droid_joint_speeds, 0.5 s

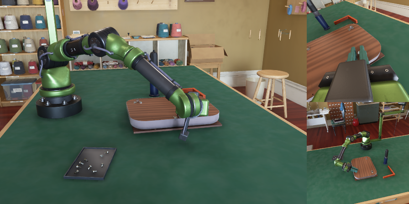R joints 52 72 12 53 15 110 -163, 480 -230 59, 39 85 -36, 91 -41 0, 14. Camera 200 -1078 375, 15 94 -32, 99 -16 -1

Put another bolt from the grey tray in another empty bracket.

[0.00, 0.00, 0.00, 0.00, 0.00, 0.00, 0.00, 0.93]
